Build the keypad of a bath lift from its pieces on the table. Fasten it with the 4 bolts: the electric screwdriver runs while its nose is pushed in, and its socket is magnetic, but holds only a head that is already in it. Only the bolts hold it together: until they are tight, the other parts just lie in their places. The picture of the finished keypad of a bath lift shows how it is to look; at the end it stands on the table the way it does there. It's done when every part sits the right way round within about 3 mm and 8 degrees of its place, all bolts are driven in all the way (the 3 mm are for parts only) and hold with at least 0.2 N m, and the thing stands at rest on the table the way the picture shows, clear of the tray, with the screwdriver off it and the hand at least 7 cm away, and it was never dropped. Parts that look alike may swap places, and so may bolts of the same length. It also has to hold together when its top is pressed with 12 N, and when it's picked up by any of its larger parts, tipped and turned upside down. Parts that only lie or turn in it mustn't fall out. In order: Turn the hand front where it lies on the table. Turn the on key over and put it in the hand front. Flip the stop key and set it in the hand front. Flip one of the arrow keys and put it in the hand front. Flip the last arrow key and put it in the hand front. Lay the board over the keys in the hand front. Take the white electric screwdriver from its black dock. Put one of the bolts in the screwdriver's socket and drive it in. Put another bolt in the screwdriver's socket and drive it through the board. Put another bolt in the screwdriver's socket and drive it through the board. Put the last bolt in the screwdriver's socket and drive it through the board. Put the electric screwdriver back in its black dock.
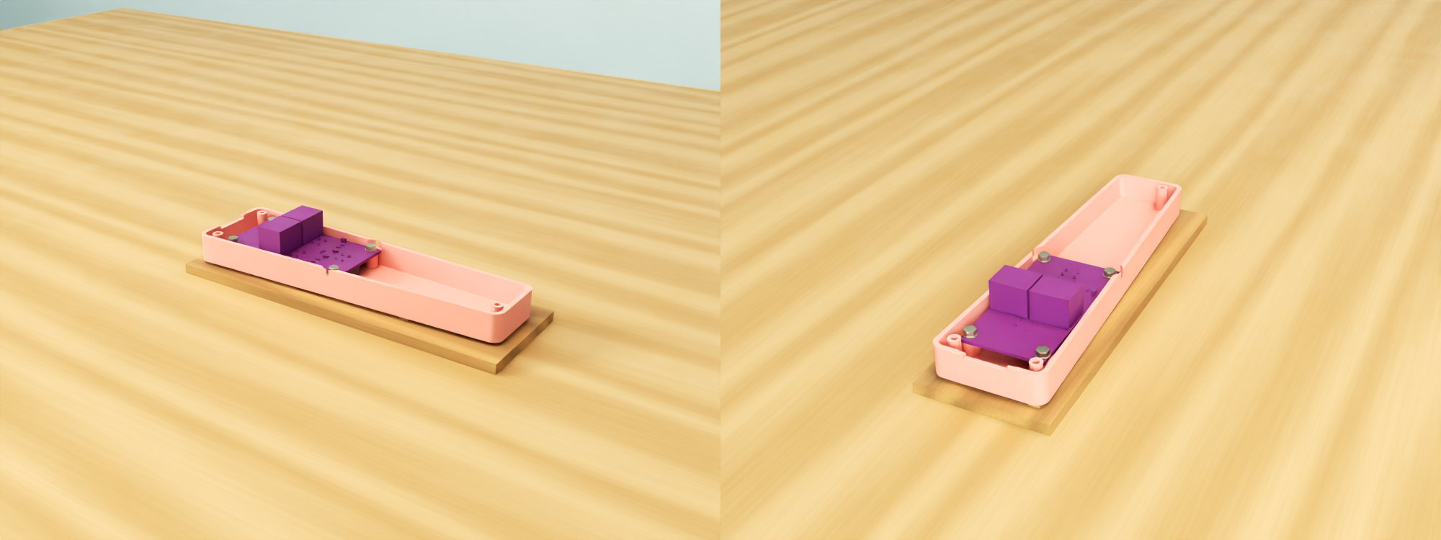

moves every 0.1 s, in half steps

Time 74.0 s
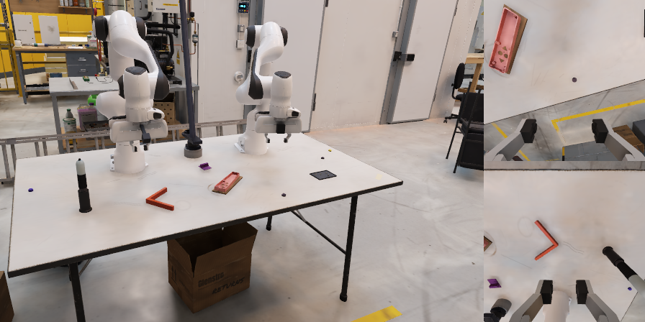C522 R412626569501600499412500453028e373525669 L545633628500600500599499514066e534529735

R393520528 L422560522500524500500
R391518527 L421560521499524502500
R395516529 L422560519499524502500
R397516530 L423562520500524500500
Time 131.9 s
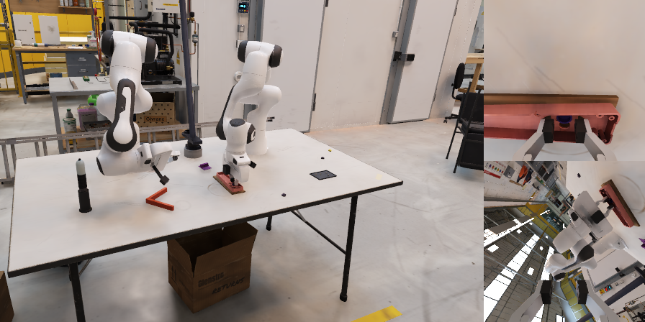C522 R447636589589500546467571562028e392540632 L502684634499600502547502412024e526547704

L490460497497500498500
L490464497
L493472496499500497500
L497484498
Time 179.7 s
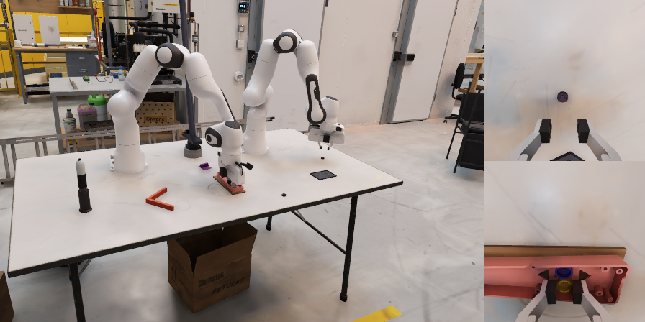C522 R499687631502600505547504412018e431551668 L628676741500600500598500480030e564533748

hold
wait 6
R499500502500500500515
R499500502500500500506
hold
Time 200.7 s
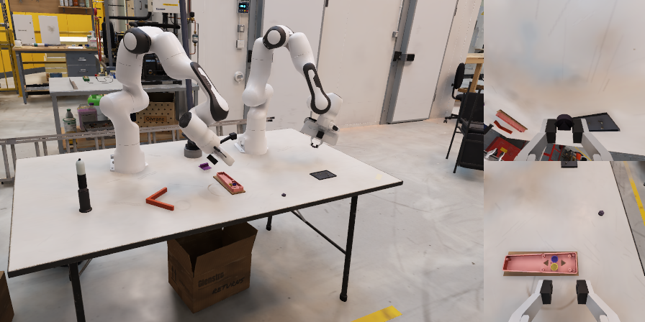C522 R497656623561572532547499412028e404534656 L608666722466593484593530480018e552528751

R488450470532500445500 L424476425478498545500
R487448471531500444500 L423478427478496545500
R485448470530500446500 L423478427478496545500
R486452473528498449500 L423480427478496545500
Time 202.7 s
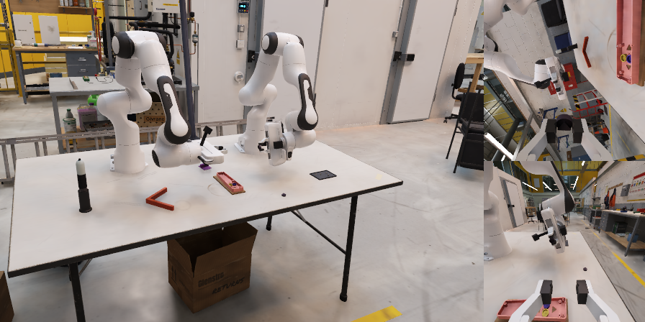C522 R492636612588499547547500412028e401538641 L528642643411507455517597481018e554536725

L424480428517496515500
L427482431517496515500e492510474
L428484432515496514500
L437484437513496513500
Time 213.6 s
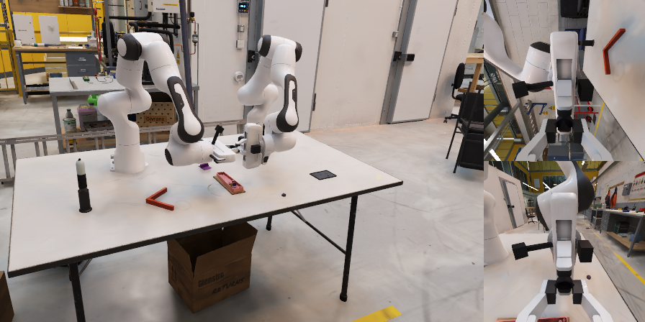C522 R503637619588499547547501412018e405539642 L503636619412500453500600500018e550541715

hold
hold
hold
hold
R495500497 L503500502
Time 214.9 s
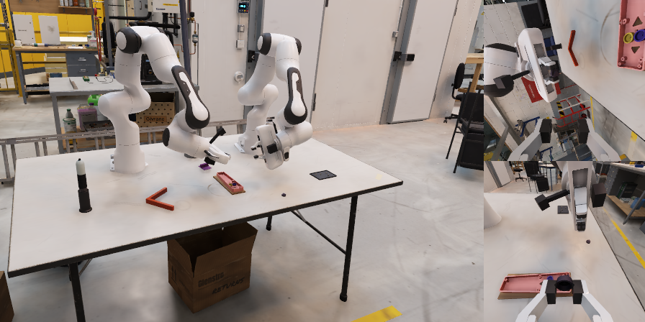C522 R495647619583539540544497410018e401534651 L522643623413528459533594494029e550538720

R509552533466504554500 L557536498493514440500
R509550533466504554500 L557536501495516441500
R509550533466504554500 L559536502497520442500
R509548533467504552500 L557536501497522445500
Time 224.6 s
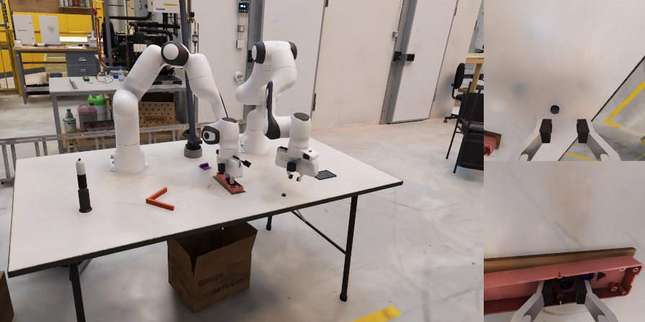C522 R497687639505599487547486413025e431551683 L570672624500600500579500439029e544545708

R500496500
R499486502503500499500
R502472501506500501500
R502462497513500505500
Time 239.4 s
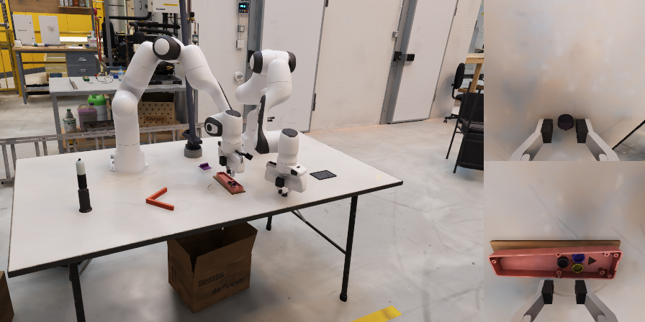C522 R498677638500600500547500412025e425545677 L558689619500600500577499436027e542555697

hold
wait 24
L500500500500500500473
hold
hold
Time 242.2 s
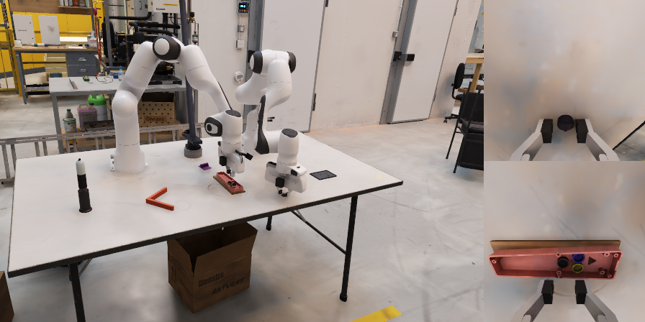C522 R498677638500600500547500412025e425545677 L558689619500600499577499436027e542555697

hold
hold
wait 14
R500500500500500500503
R499488497502500497500e494494503 L498488499
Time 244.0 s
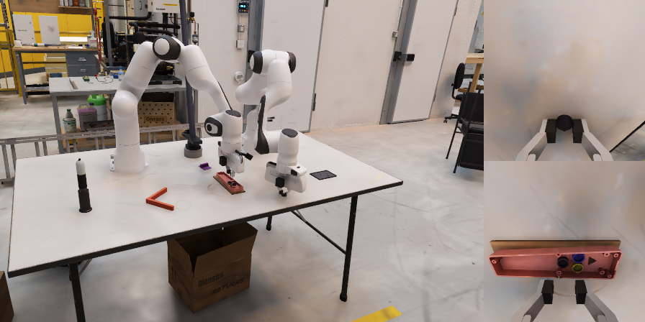C522 R498677638500600500547500412028e425545677 L558689619500600499577499436018e542555697

R499470495505500491500 L498472499499500502500
R498454487513500478500 L491446499498494508500
R495450474521500461500 L478426501494486518500
R492452465527500451500 L463416499491480527500
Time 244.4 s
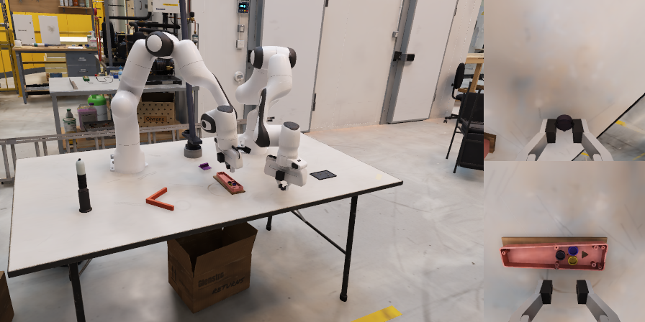C522 R497669636516598509548500412028e418539672 L556679619495600497580502440018e543549703

R491454464529500447500e445472433 L453422500490474536500
R488454465529502447500 L448436502492470544500
R489452463530502446500 L444448500492470549500
R491452464532500445500 L443458499494470550500e514484524
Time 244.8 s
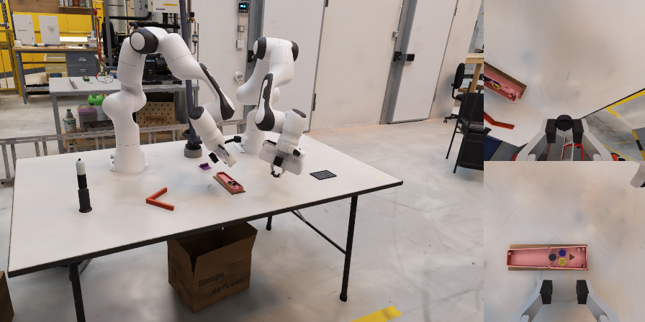C522 R496659629551582527547499412028e407534661 L546665619469594487587523456018e546542712

R492452463532500445500 L441462498496468551500
R492448463531500444500 L438462498497470552500
R492448463531500444500 L440460499496472554500
R492448463531500444500 L441458498498474555500
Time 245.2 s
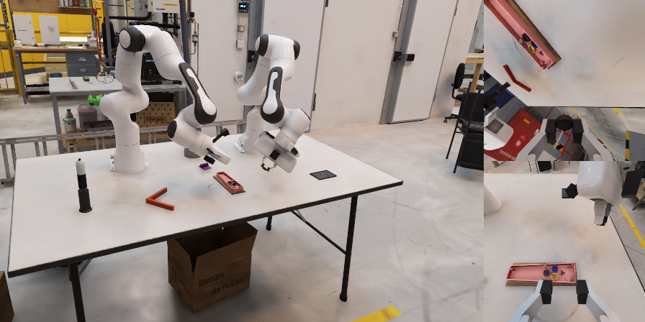C522 R494649621577549541547499412028e401533655 L533657618442577474581552474018e548540716

R491450464531498447500 L443458499501474554500
R490454466528500452500 L442458501503478555500
R490462469523500458500 L442458501504480556500
R493472477517500468500 L442460501506484557500
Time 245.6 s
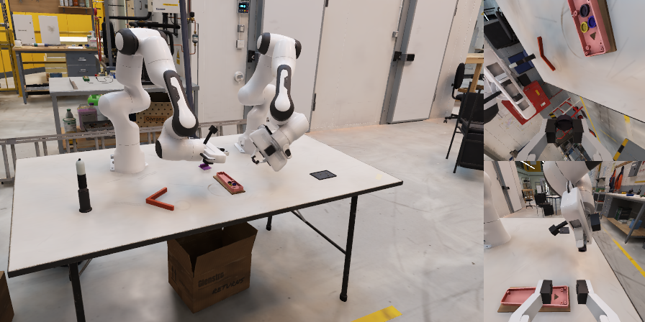C522 R493639615588512546547499412028e402536646 L521649618423552464559580488018e550539719

R492482482513500478500 L442460501508486558500
R494490490509498484500 L444462500506486557500
L451466501505488554500
R498498499 L459470503505490547500
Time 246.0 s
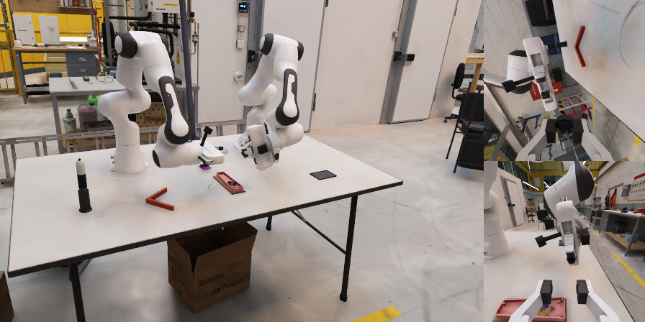C522 R492637612588499547547499412028e403539642 L510641618412521457525597496018e553540718

L466474503505492538500
L474480501505494531500
L483486502503496523500
L490492501502498513500
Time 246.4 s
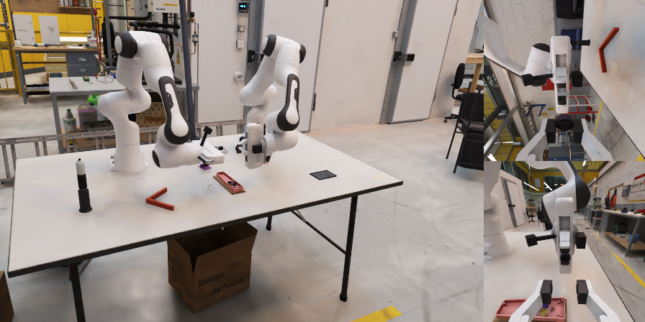C522 R492636612588499547547500412028e403539642 L504636619412502453502600500018e556542716

L496496500
L498500499499500502500
hold
hold
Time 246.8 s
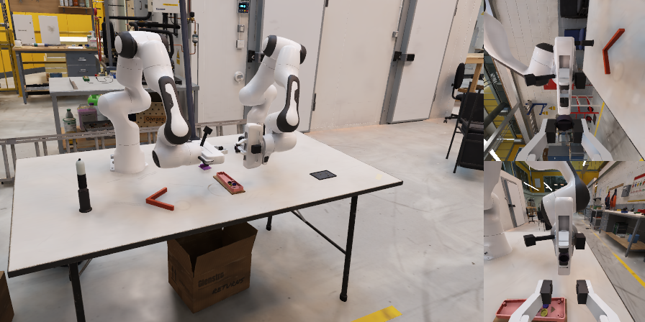C522 R492636612588499547547500412028e403539642 L503636619412500453500600500018e556542716

hold
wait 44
R512502507
R526502515
R537500524
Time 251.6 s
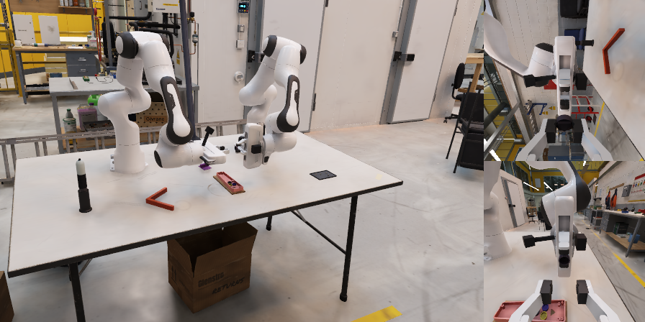C522 R494637614588499548548500412028e404539642 L503636619412500453500600500018e556542716

R540498523498502499500
R538498522
R530498516
R521498508
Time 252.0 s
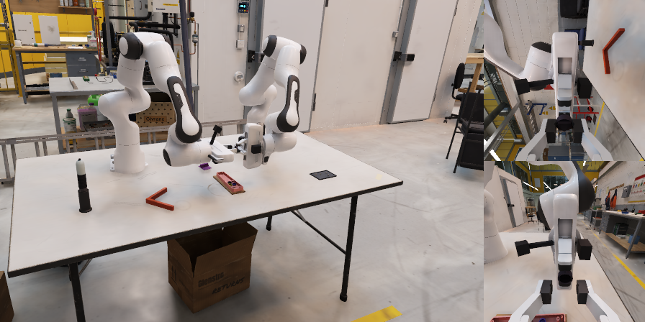C522 R502636618588499547547499412028e406539644 L503636619412500453500600500018e556542716

R513500505
R506502501
hold
R500500500
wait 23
R500500500500500500472
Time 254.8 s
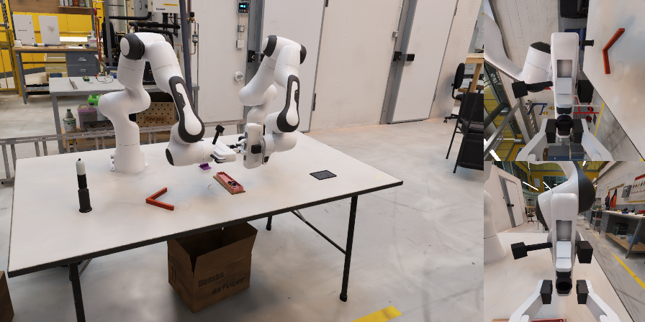C522 R504636619588499547547499412028e407540644 L503636619412500453500600500018e556542716

hold
hold
hold
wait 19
L500500500500500500514
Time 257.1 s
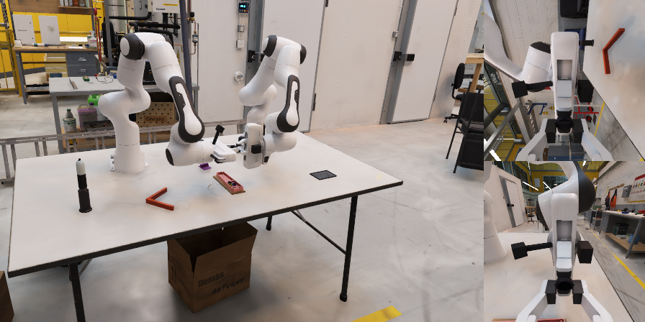C522 R504636619588499547547499412018e407540644 L503636619412500453500600500018e556542716

L500500500500500500511
hold
hold
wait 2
L502500501
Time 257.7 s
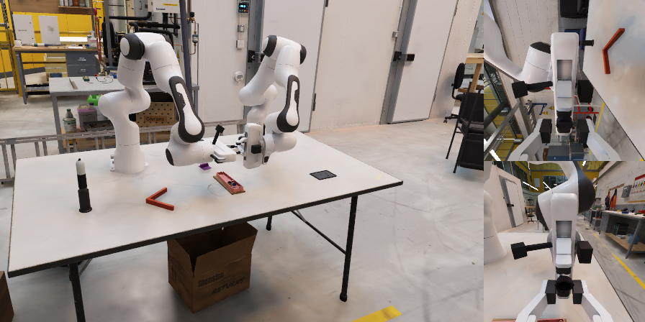C522 R504636618588499547547499412018e407540644 L503636619412500453500600500029e556542716

L510500506
L525500512500500500526
L536504526509496501500
L535508539520492502500
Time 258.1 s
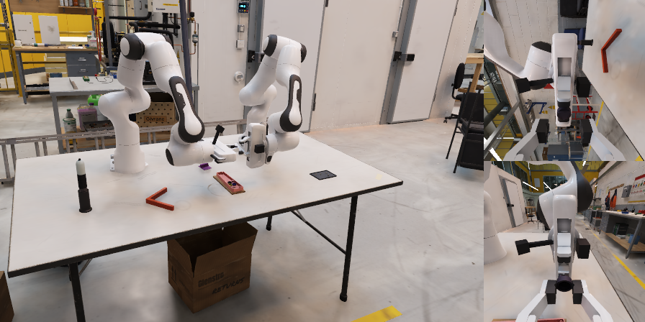C522 R504636619588499547547499412018e407540644 L508636621412501452500600502043e556541718

L513512549531486502500
L490514552545480503500
L472516555551476504500
L470518554554474504500
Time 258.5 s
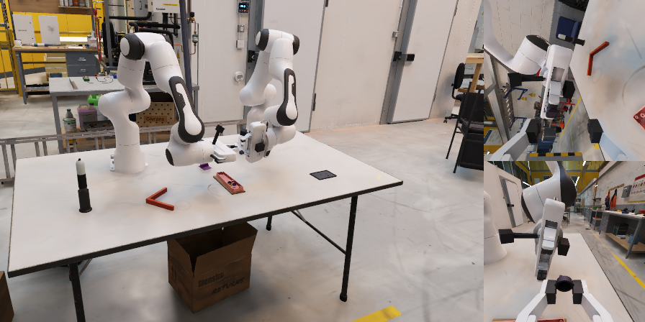C522 R504636618588499547547499412018e407540644 L507639632419514443495595531055e546533727

L470520554554476504500
L470520554552476503500
L470520554552476503500
L471518553552474503500
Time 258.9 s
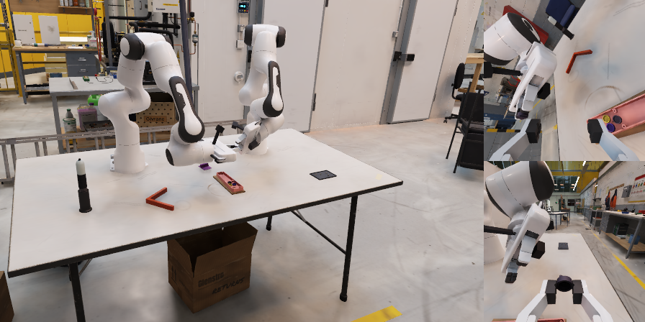C522 R504636619588499547547499412018e407540644 L501643644429535439483576563055e530528739

R489500496 L475518555552472503500
R473502487 L476518556552472503500
R462510482497498510500 L480520558549470503500
R462520485491496523500 L484520558547468502500
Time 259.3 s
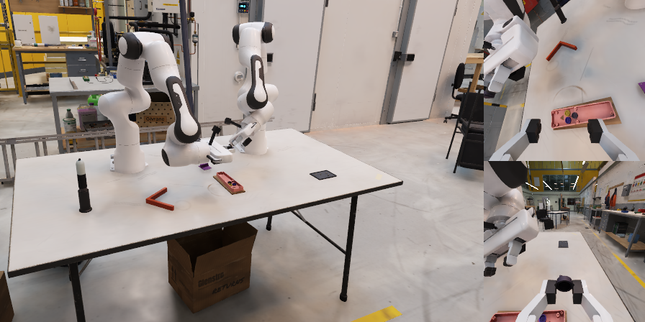C522 R500637617588500547547499412018e405539644 L497647654439553441467551580055e517526751

R479532497483496537500 L488520560545464503500
R496546511478496550500 L491520559543462502500
R509550524475494555500 L495520560541460501500
R513550526474494556500 L501520558538458502500
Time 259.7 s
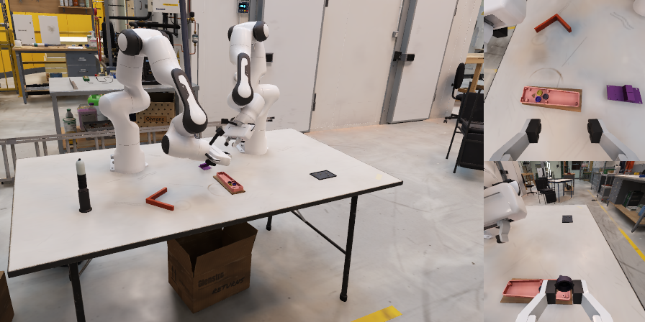C522 R496646618581534548550503414018e404536649 L495652668455572447441520578055e512527761

R514550524474496556500 L505520559537456501500
R515550523473496558500 L507522560535454500500
R515550523473496558500 L511522560532452498500
R515550523472496555500 L517520559530450497500
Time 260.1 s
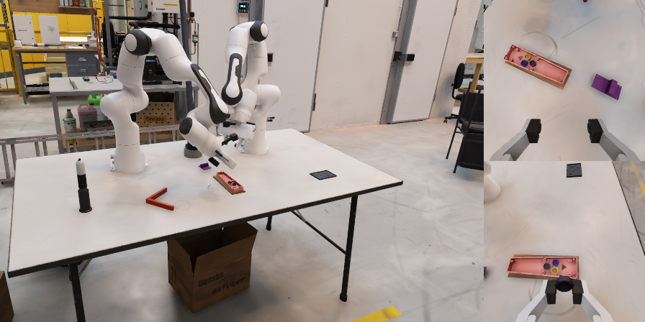C522 R498657622557571541551509414018e408536655 L497656681472584454417503556055e512527765

R516550521470496554500 L520518556528450496500
R516550521470496554500 L520520556526450492500
R515550523472498551500 L522520557524448491500
R510552522474498548500 L526520559523448493500
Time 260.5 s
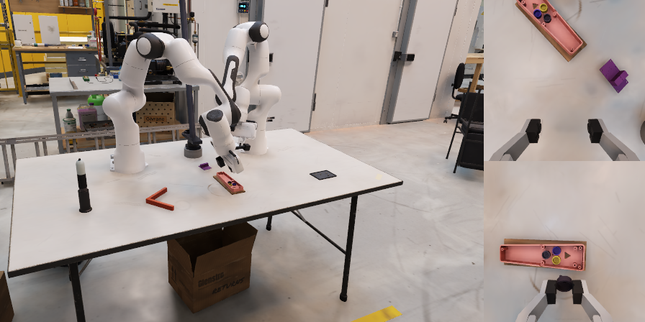C522 R501667626524593526549512414018e417541660 L501659693492592463402499520055e514527760

R508554518477498542500 L528520558525446494500
R507552516479498536500 L527520557525446494500
R506544510485498526500e545534531 L523518555523450493500
R504534509490498517500 L522516553521454492500
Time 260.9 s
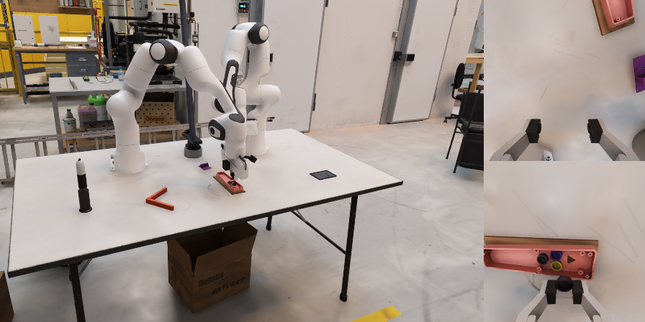C522 R502677629499599513547512413018e427548666 L507663705508597478402504482055e514527752

R500522504495498509500 L521514547518458492500
L517512538515466495500
L513508529512476495500
L508506521508484498500
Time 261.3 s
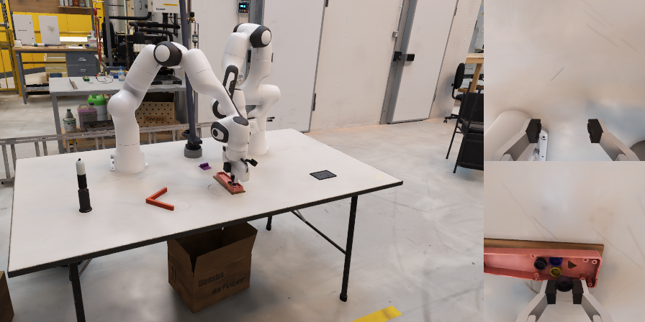C522 R502680630495599511547512413018e430550667 L511665713516598492410511458055e517528741

L505502512505490499500
hold
hold
hold
hold
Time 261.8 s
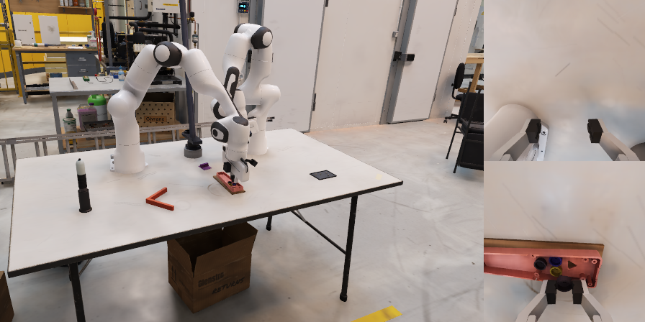C522 R502680630495599511547512413018e430550667 L511666715517598496412513454055e517528739

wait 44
R503502499
R504512498
R503522495503500499500
R503524495
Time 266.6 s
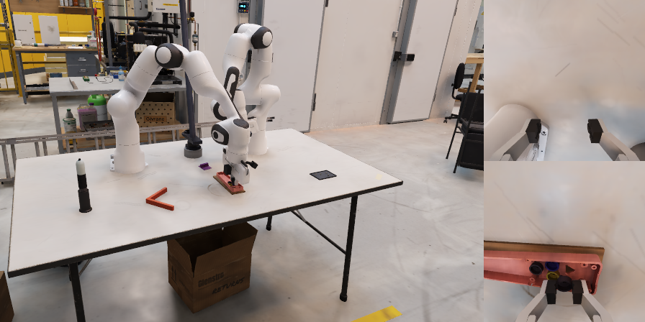C522 R502682629495599511547512413018e431551667 L511666715517598496412513454055e517528739

R503520495503500499500
R502516497
R499510497
R500508500
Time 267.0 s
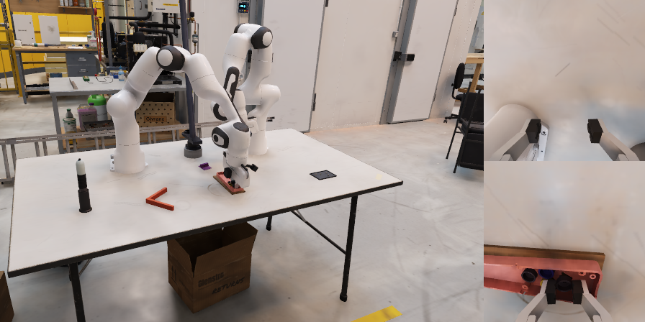C522 R503686628495599513547514413018e433554665 L511666715517598496412513454055e517528739

R500506500
R500504500
hold
R501500498
R503500495
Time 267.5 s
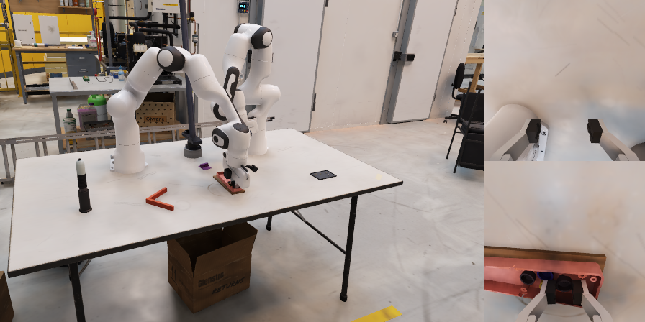C522 R503686628495599512547513413018e433554665 L511666715517598496412513454055e517528739

R503500495
R503500495
R502500497502500501500
hold
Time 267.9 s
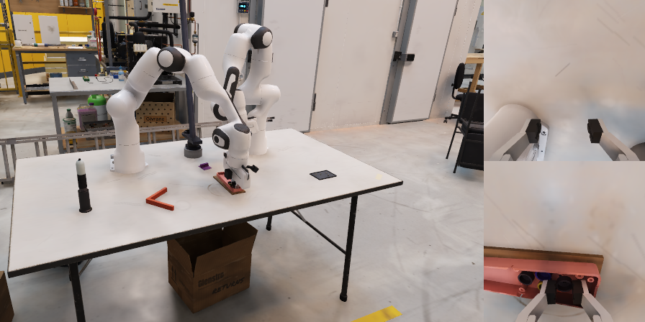C522 R504686627495599513547514413018e434555664 L511666715517598496412513454055e517528739

hold
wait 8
R500500500500500500515
R500500500500500500507
hold
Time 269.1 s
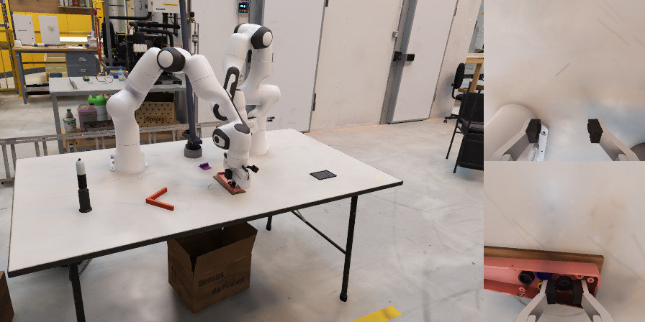C522 R504686627494599513547514413021e434555664 L511666715517598496412513454055e517528739

hold
hold
hold
R501496498
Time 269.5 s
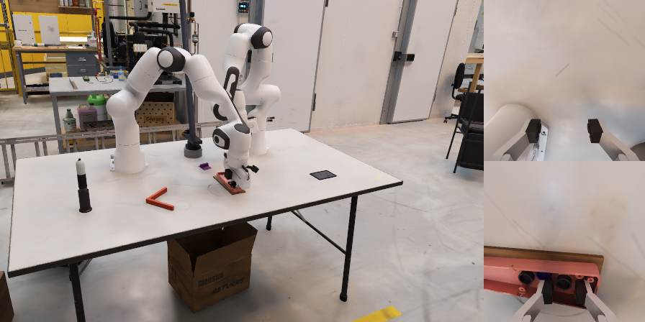C522 R504686627494599513547514413025e434555664 L511666715517598496412513454055e517528739

R501484498498500499500
R500472500493500496500
R500462504485500494500
R499464506482500494500
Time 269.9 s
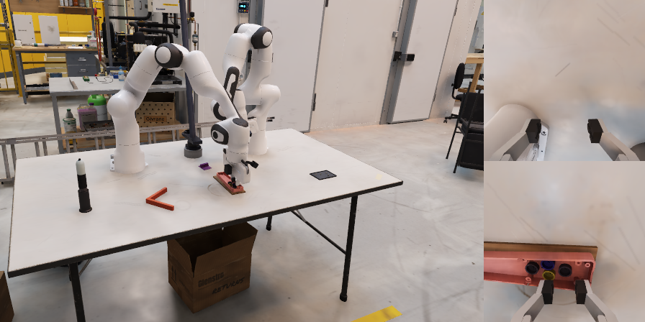C522 R504680627498600507548507412025e431551666 L511666715517598496412513454055e517528739

R501468505484500495500
R499480502489500496500
hold
hold
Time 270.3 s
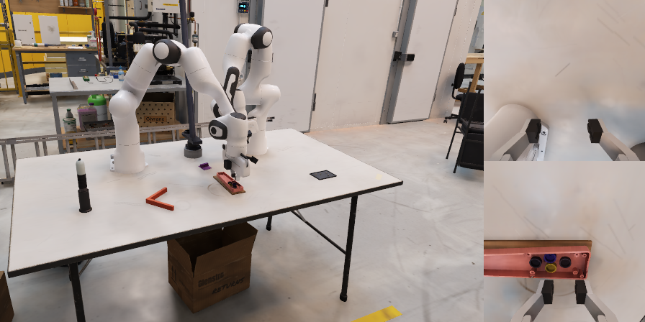C522 R503677628500600500548500412025e428548670 L511666715517598496412513454055e517528739

hold
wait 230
L501500498498500499500
L503496495496500500500
L505494491494502499500
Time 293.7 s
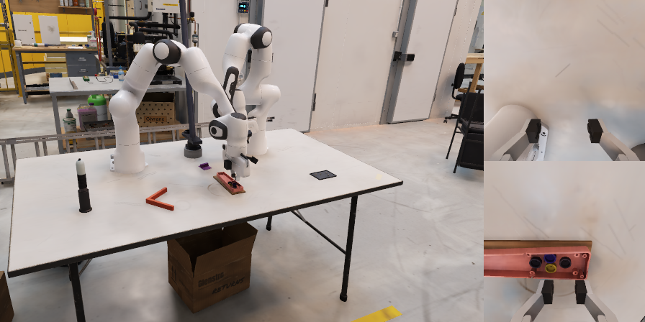C522 R504677628500600500548500412025e428548670 L512665715517598494412513454055e517528741

L507490488490502497500
R499500502 L508488486488502497500
L508482482485504498500
L508478479484504500500e491494559
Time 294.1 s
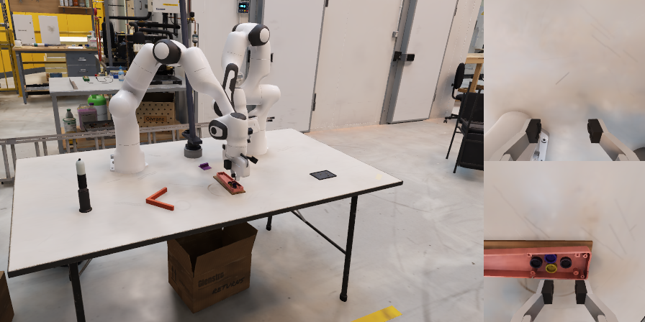C522 R503677628500600500548500412025e428548670 L513663712519597486411510455055e514527749

L507474472481508501500
L511472462481514501500
L516476456485520498500
L523486458492524498500
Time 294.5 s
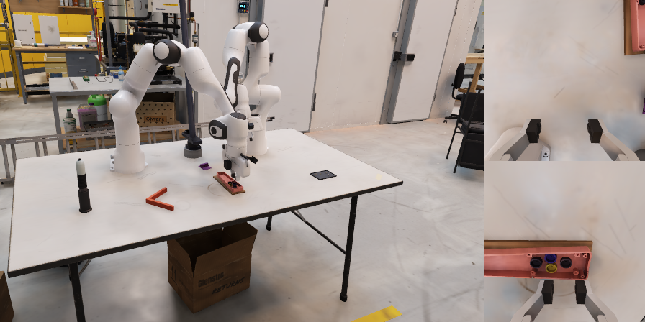C522 R503677628500600500548500412025e428548670 L516658704517595472407505463055e514527761

L530494462499526495500
L536502466505528491500e502500478
L542508469508530491500
L546512469510532492500
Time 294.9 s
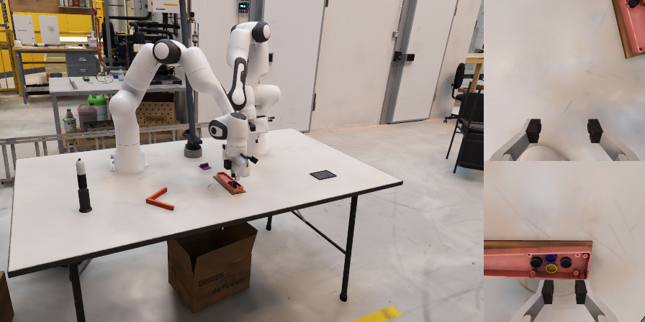C522 R503677628500600500548500412025e428548670 L523658697515595471402510483055e515526756

L550514467510536492500
L556514463510540492500
L563512456508544491500
L574510446504552489500
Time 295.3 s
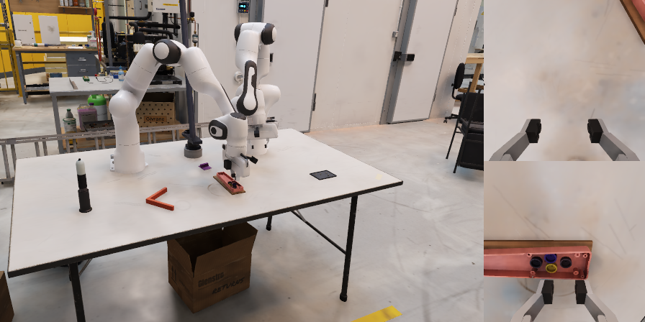C522 R503677628500600500548500412025e428548670 L533661690513596474402515509055e522527746

L578506434500562488500
L581502429496568486500
L578494427495570485500
L573490431494568483500
